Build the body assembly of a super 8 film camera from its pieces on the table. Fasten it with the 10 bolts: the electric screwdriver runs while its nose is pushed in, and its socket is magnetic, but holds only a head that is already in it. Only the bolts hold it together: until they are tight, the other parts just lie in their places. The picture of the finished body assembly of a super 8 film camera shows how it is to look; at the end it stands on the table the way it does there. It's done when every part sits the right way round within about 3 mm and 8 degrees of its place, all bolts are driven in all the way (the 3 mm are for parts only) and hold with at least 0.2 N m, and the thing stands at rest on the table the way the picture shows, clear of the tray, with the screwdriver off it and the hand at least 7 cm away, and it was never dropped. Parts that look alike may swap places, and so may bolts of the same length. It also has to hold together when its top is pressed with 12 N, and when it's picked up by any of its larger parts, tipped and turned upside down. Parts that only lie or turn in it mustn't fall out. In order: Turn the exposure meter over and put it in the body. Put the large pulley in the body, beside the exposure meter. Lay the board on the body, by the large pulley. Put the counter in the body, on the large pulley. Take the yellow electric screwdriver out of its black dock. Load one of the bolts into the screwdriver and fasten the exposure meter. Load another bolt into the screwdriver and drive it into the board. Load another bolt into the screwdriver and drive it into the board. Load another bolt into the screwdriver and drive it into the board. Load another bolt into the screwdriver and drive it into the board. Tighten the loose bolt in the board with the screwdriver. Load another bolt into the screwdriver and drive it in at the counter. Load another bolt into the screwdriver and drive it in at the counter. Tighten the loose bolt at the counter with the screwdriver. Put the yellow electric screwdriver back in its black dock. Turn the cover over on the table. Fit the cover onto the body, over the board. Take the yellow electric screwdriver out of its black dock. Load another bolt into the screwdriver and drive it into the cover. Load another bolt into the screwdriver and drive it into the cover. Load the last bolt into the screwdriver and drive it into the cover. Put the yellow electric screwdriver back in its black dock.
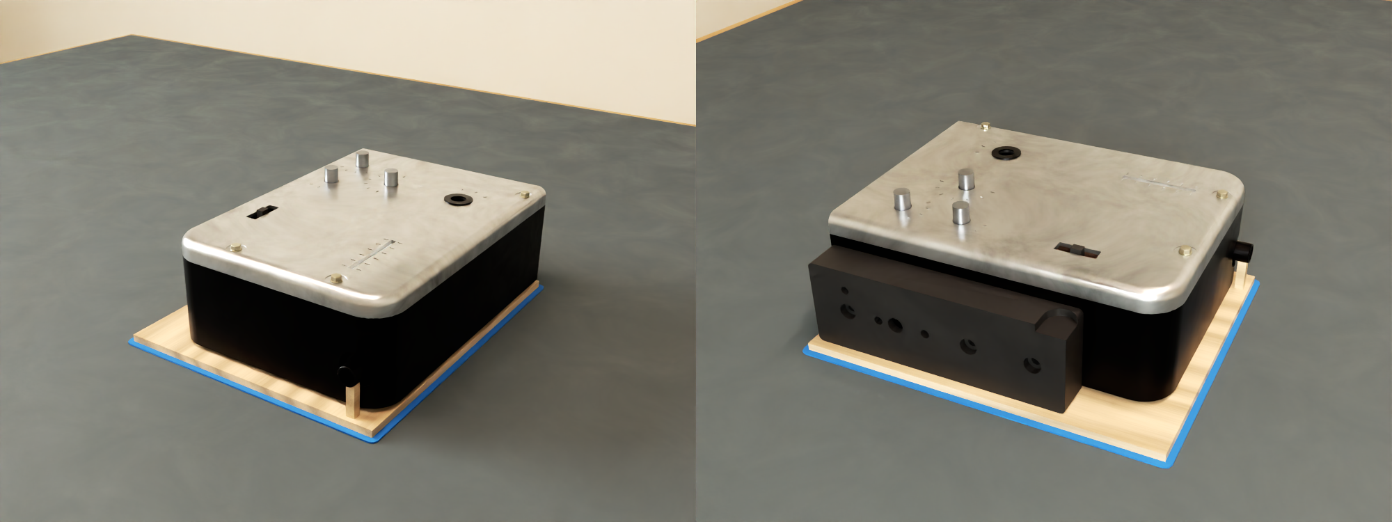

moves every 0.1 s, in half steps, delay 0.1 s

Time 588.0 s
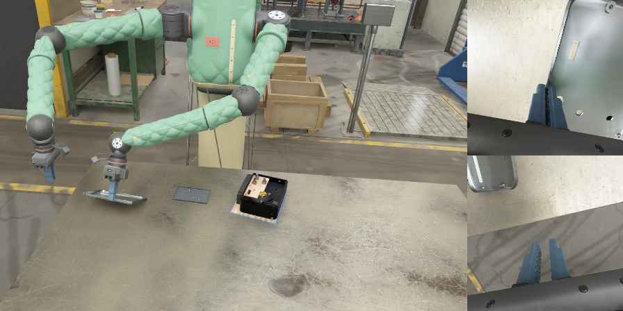C531 R343722560500600500494500400014e317624679 L396741560488586450520551583003e520654616

L489448504457524513500
L493454505459524515500
L497458504459526517500
L502464502461526518500e533512495
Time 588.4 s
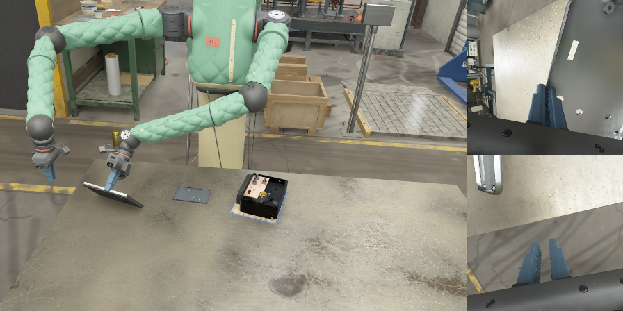C531 R343722560500600500494500400014e318623679 L393731560470565430526576560003e527649613

L504466503462528520500
R504496501500500500503 L508470499464528522500
R506494501 L514474498464528522500
R516494499500500500506 L519474493465528525500e551552513
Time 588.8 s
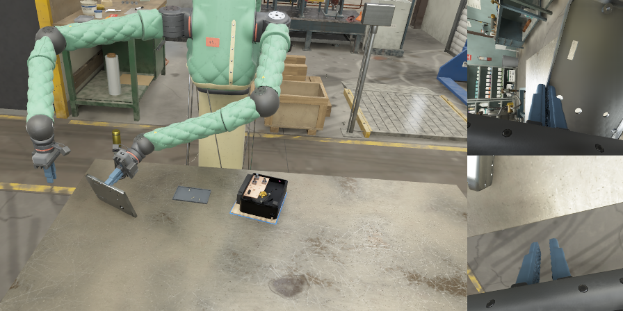C531 R344722560500600500494500400017e318624679 L394724560447539425522592532003e539653611

R533492495 L522474489469528525500
R557488489500500500505 L531472485474522522500
R576484482 L543470483479514519500
R589480476500500502505 L555462477486502514500e543524507
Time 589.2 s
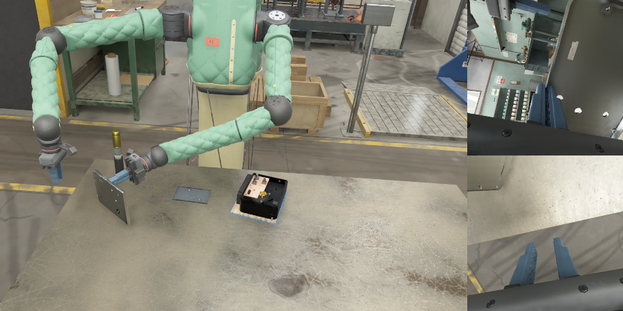C531 R352721558500600500494500400026e319624676 L399719557430513430510599509003e552662614

R599478476 L568464471490490509500
R601478476500500500505e543504438 L576468468495480505500e534502502
R604478475 L585478466497472504500
R604480475500500500505 L587486464498468502500e525508506
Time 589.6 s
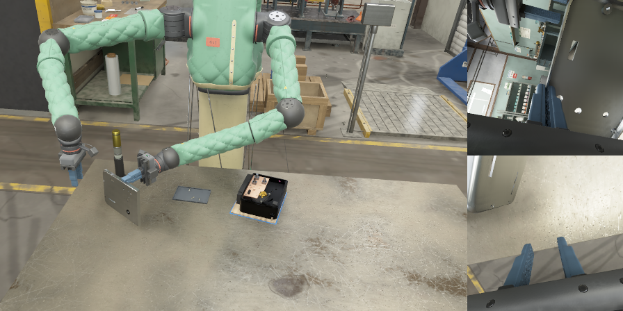C531 R372717552500600500494500400036e325623667 L413713551436506424504600504003e564664614

R604484475 L592496461498468502500
R604486475498500500505 L594498459498468502500e523516508
R599488476 L596502459498466502500
R600486474500498500504e563506436 L596498461498466502500e519518509
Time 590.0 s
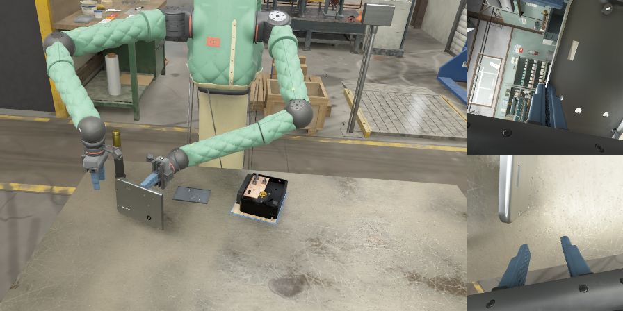C531 R394715547500600499494499400046e334623656 L433713542455504411504600503003e573665616

R602488472 L599498464498466502500
R600494472 L595496465498468502500e517514509
R600498474 L593504467498468502500
R596498473 L584512469497470504500e504522511
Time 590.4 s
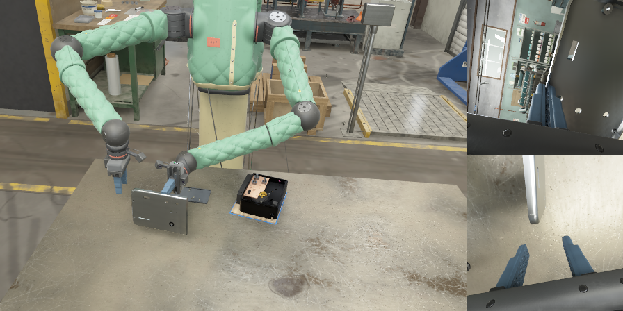C531 R415713540499600500495500400050e345623645 L453713534477503403503600502003e580668618

R598502474 L571522475498474502500
R600504474 L554522481500482502500
R604504475 L537524488500488502500
R597502476e590516448 L521520495
